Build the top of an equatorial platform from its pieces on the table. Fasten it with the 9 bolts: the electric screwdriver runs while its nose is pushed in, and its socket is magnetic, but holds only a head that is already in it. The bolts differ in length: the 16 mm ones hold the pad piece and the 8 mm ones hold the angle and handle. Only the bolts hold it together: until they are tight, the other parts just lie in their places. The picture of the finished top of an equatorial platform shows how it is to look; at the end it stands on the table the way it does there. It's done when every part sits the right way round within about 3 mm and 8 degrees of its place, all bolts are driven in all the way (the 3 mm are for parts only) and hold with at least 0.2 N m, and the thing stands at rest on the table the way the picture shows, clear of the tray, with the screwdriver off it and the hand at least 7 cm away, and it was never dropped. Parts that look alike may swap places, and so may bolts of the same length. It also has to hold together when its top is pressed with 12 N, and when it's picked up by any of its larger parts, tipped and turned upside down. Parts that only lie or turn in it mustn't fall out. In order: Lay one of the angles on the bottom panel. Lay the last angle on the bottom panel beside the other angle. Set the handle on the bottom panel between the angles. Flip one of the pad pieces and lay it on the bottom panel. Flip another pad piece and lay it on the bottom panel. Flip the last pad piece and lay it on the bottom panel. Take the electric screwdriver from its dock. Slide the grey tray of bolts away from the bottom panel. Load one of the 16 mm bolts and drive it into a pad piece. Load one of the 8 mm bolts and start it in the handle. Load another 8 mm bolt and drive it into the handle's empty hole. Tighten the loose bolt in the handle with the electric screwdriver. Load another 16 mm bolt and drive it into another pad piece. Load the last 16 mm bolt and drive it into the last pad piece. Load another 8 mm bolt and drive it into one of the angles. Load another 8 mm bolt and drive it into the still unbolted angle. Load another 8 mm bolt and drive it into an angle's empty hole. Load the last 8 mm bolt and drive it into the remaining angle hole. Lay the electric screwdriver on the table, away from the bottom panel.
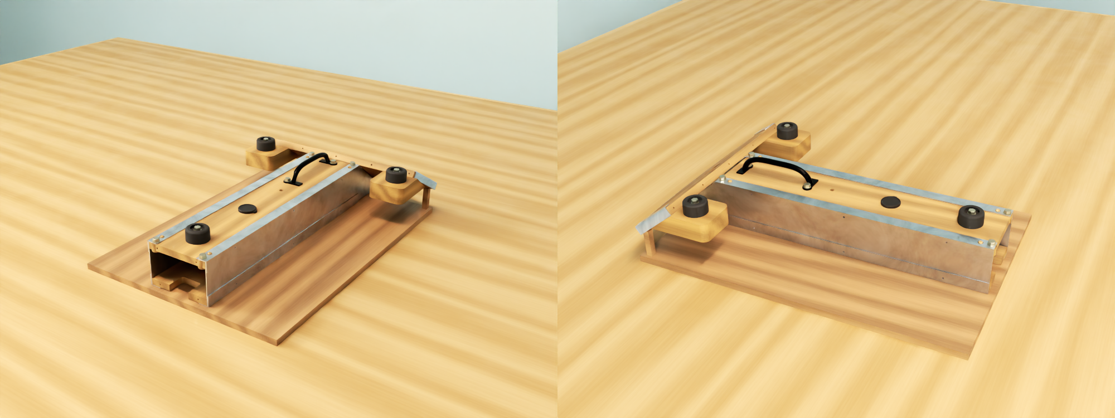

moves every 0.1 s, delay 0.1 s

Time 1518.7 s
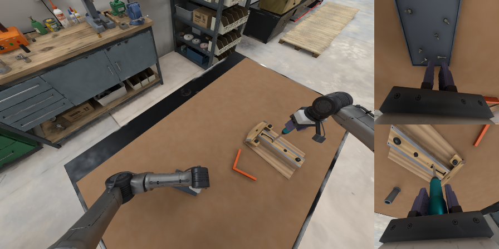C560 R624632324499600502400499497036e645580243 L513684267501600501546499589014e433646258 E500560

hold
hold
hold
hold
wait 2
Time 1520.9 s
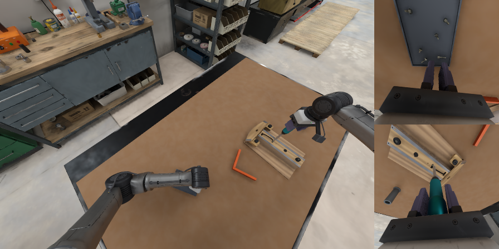C560 R624632324499600502400499497036e645580243 L513684267501600501546499589014e433646258 E500560

hold
hold
hold
hold
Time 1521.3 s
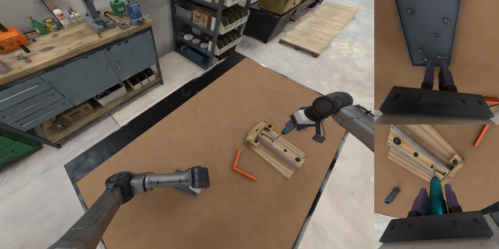C560 R624632324499600502400499497036e645580243 L513684267501600501546499589014e433646258 E500560

hold
hold
hold
hold
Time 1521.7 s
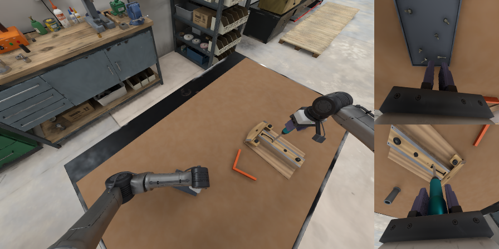C560 R624632324499600502400499497036e645580243 L513684267501600501546499589014e433646258 E500560

hold
hold
hold
hold
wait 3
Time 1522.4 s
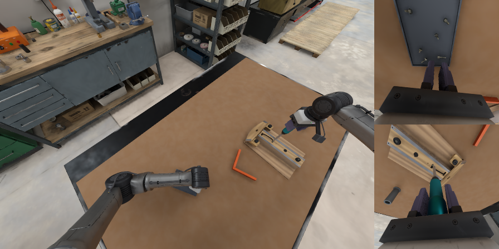C560 R624632324499600502400499497036e645580243 L513684267501600501546499589014e433646258 E500560

hold
hold
hold
hold
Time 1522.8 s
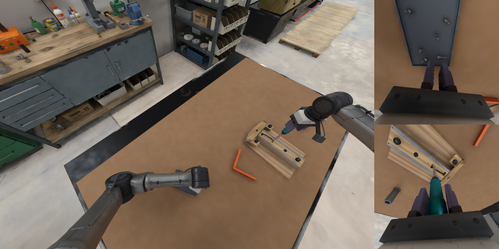C560 R624632324499600502400499497036e645580243 L513684267501600501546499589014e433646258 E500560

hold
hold
hold
hold
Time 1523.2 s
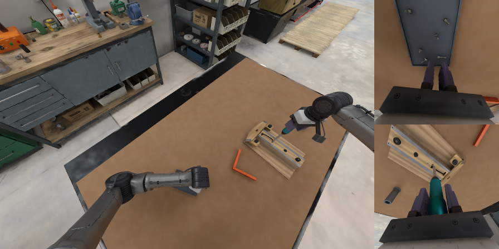C560 R624632324499600502400499497036e645580243 L513684267501600501546499589014e433646258 E500560

hold
hold
hold
hold
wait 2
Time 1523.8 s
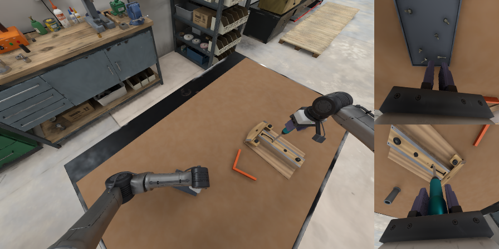C560 R624632324499600502400499497036e645580243 L513684267501600501546499589014e433646258 E500560

hold
hold
hold
hold
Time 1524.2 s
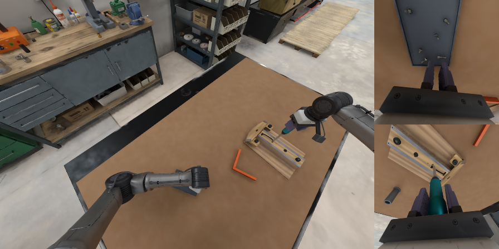C560 R624632324499600502400499497036e645580243 L513684267501600501546499589014e433646258 E500560

hold
hold
hold
hold
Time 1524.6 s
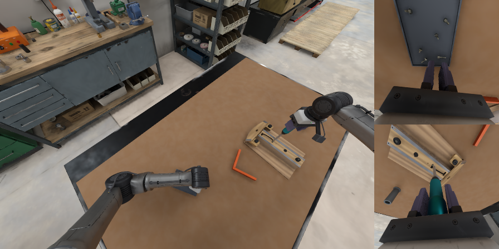C560 R624632324499600502400499497036e645580243 L513684267501600501546499589014e433646258 E500560

hold
hold
hold
hold
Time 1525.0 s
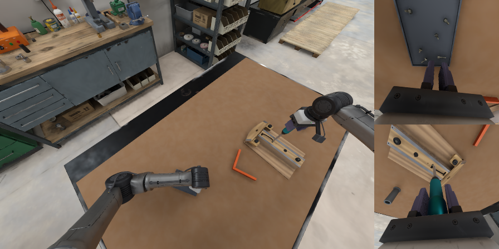C560 R624632324499600502400499497036e645580243 L513684267501600501546499589014e433646258 E500560

hold
hold
hold
hold
